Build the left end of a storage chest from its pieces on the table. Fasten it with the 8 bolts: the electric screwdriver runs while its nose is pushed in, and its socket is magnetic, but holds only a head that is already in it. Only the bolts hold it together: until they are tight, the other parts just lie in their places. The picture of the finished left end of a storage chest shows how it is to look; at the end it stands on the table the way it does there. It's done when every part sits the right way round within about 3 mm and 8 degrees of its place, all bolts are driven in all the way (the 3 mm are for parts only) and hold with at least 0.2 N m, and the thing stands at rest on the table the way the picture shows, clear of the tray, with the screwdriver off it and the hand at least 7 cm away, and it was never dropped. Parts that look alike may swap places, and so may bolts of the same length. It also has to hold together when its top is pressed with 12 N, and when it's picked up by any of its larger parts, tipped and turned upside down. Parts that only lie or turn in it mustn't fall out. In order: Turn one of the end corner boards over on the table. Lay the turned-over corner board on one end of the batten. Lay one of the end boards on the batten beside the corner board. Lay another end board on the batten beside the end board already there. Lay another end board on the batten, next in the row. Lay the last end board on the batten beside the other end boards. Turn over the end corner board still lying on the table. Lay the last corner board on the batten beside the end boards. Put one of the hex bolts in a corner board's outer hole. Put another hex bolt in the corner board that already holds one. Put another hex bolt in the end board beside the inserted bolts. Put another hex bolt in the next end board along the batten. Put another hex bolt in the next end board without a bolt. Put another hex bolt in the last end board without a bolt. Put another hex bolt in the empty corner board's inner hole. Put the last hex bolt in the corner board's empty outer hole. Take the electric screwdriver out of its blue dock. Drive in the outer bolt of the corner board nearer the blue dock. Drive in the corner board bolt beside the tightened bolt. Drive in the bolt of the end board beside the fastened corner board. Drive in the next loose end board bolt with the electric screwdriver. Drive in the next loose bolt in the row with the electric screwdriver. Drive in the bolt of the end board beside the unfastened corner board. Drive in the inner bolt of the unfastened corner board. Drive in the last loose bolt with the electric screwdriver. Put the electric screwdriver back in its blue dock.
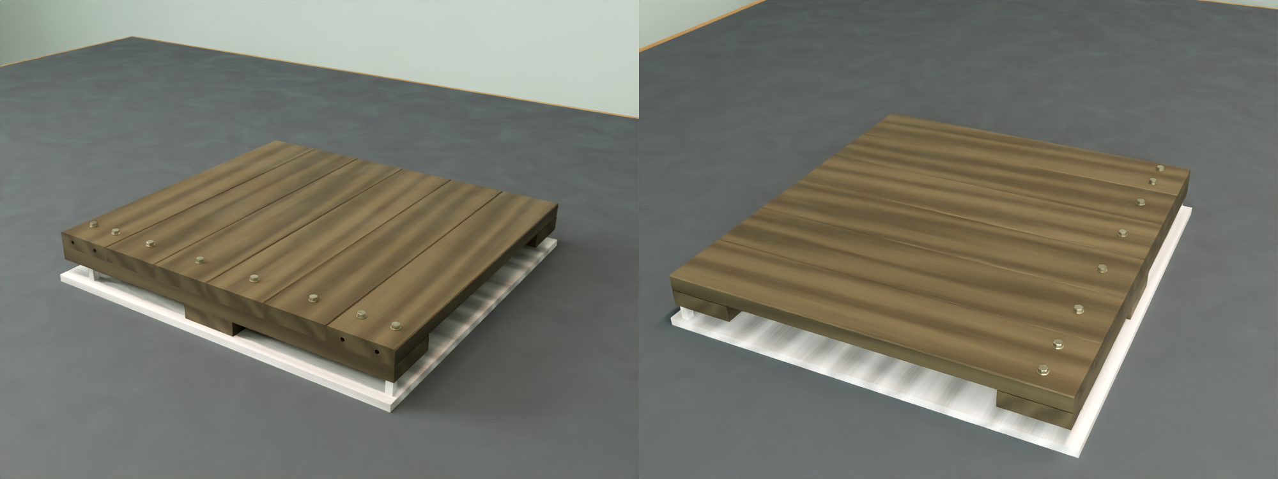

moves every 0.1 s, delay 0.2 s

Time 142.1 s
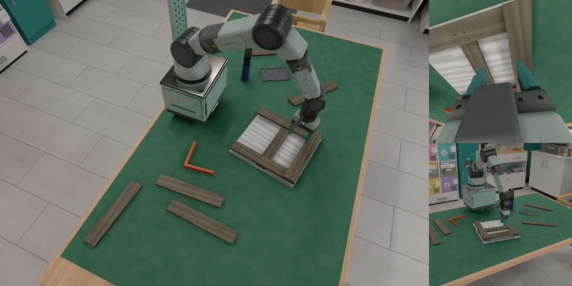C556 R591757437497600497577500436066e546632451

R511503552497509503500
R511502552497508503500
R511501550497508504500
R510500549497509504500
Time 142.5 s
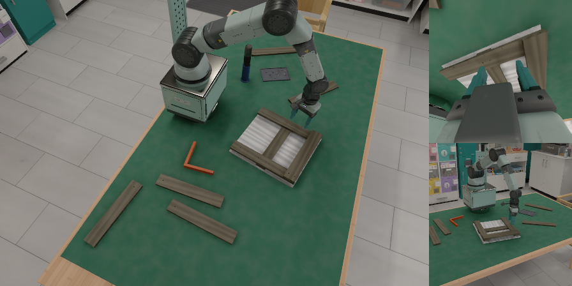C556 R596758462492599492567500425066e553634468

R510501550497509503500
R510502549497508503500
R511502549498508504500
R510501548498508504500
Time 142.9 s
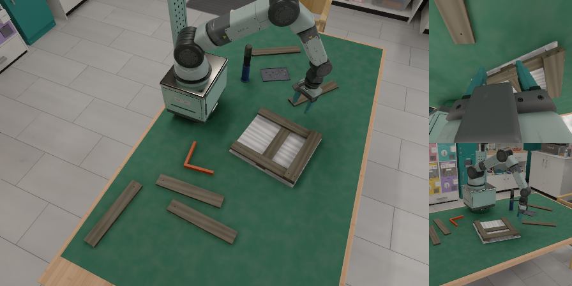C556 R600758480486598490558500418066e557638484

R508499542498508503500
R506499533499506502500
R504500520500503501500
R502501510500501501500
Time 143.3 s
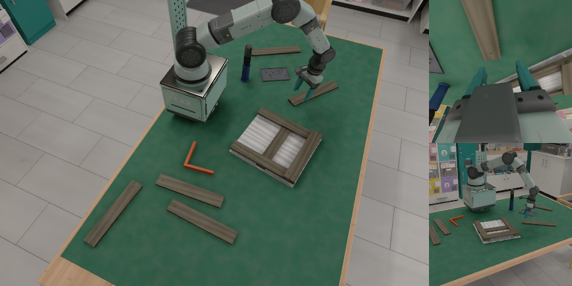C556 R603758499480597489548500412066e559644495

hold
hold
hold
hold
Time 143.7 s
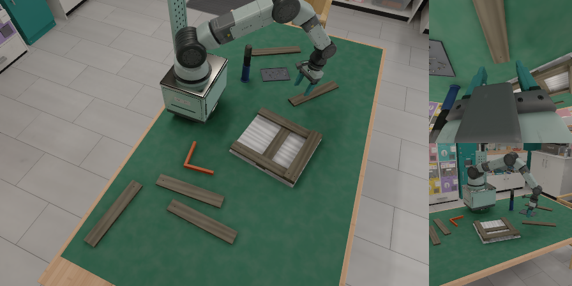C556 R604758503478597489546500411066e560645496

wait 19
R501501500500500499500
R502504501501500497500
R503509502503500495500
R506517503505500491500
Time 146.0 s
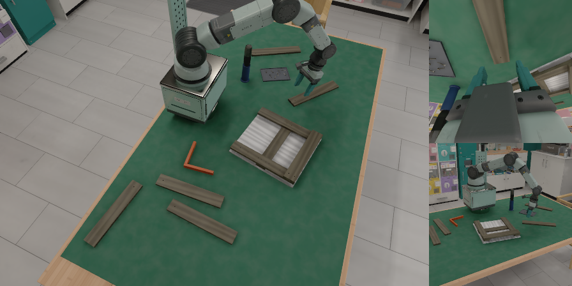C556 R605759503480597489546500411066e560645496

R508523504506500489500
R508524505506500488500
R506522504505499490500
R504517502503499494500
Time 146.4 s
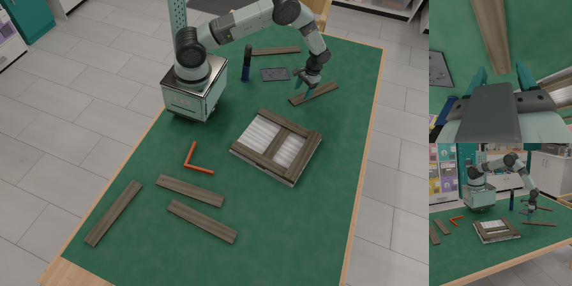C556 R608768505494600497546500411066e561646494

R502513501501500497500
R501509500
R500506500
R501504500
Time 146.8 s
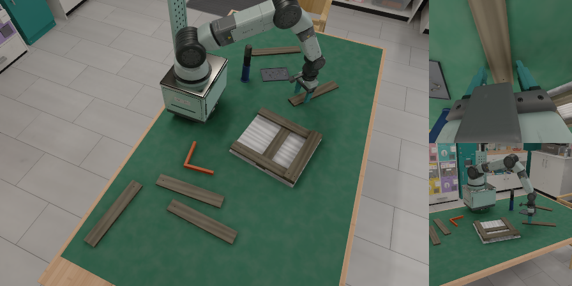C556 R609774505500600499547500412066e562649494

R501502500
hold
R499501500500500500460
R499501500501500500460
R500500500500500500460
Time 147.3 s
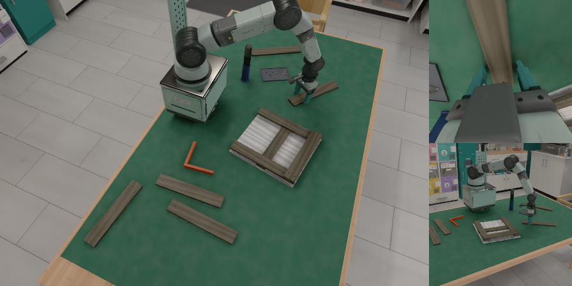C556 R609775505500600499547499412066e562650494

R500500499500500500500
R500500500500500500490
R500500500500500500490
R500500500500500500490
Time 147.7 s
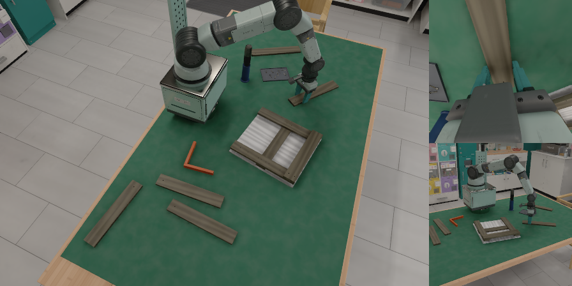C556 R609775505500600500547500412052e562650494

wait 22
R500499500
R500495500
R500488500
R498477495500499500500
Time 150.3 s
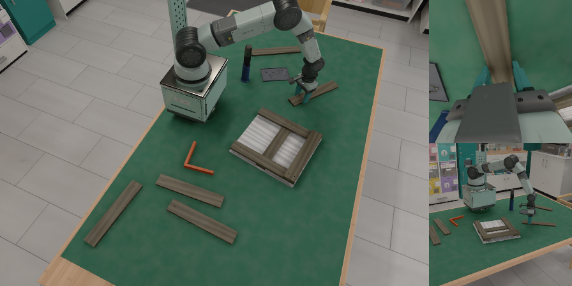C556 R609774505500600500547500412051e562650494

R495468488
R491470476500497500500
R487479465500495500500
R484488457500494500500
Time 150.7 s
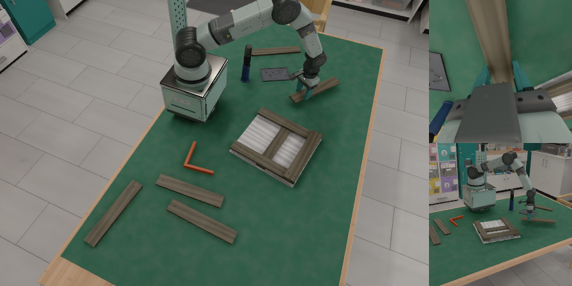C556 R606763500500600500549500413051e558640489

R482493453500493500500
R481496452500494500500
R481496453500494500500
R482496454500494500500
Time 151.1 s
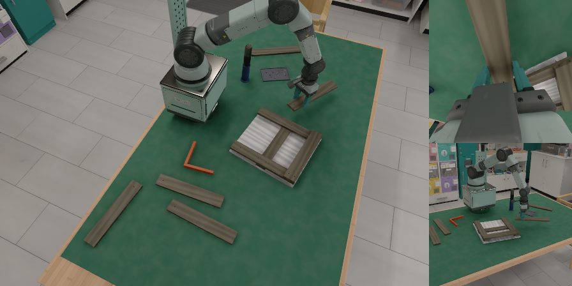C556 R599760481500600500557500418051e554633476

R482497452500494500500
R483497452500494500500
R483496452500494500500
R483495453500494500500
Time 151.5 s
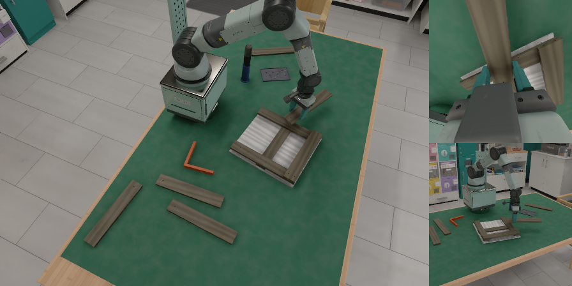C556 R591758458500600500565500424051e549630461

R483495453500493500500
R483496454500493500500
R483498454500494500500
R482498454500494499500
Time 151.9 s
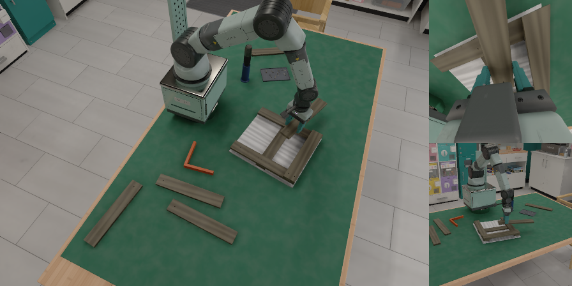C556 R583756438500600500573500431051e541629447

R482498453500494499500
R482497452500494500500
R482498452500494500500
R484501457500494500500
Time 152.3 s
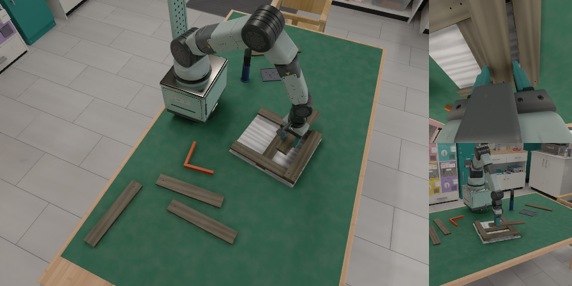C556 R576755418500600500579500438051e532629434

R487506466500495500500
R493510478
R497512491
R500508498500500500500
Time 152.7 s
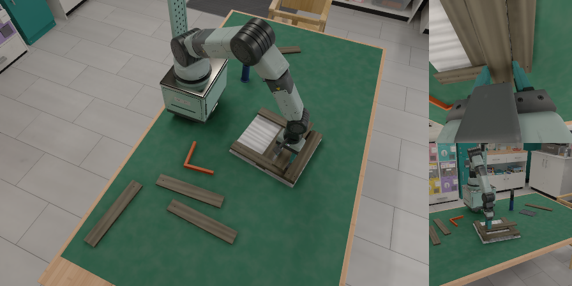C556 R571759406500600500582500443051e526633425

hold
hold
hold
hold
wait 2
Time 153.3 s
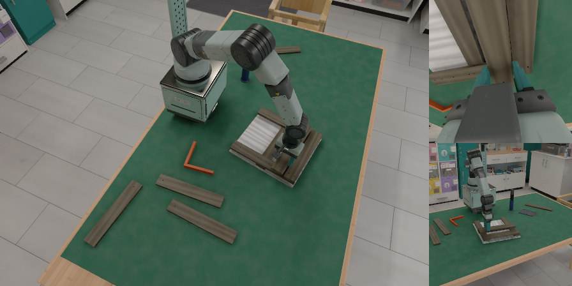C556 R571760405500600500582500443051e527635424

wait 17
R500500501
R501502502
R503504503
R503507503
R503509504
R503510504
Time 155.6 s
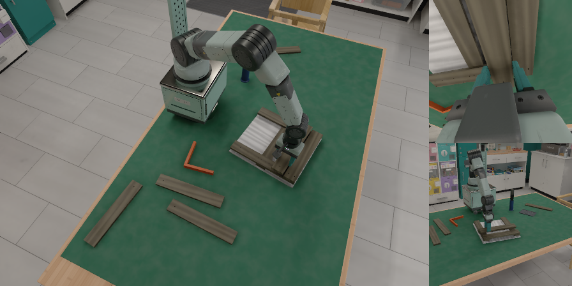C556 R572762406500600500582500443051e529636424

R503508503500499500500
R502506501
R501504500
R501503500
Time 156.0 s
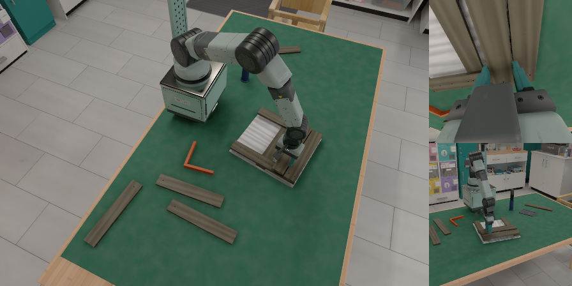C556 R573765407500600500582500443051e531639424

R501502499
R501501499
R501500500
hold
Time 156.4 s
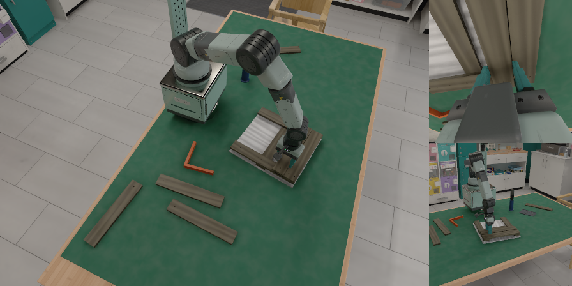C556 R573766407500600500582500443051e531640424

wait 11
R500500500500500500515
hold
hold
hold
R500499500
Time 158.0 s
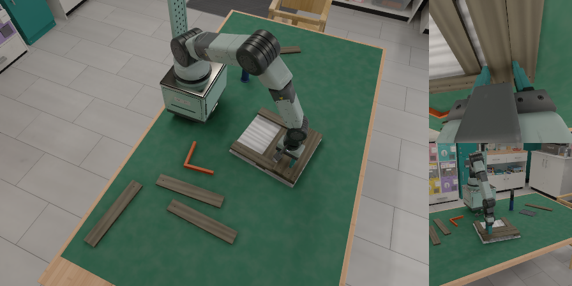C556 R574766407500600500582500443067e531640424

R500494502
R501490507
R504492521
R506496535
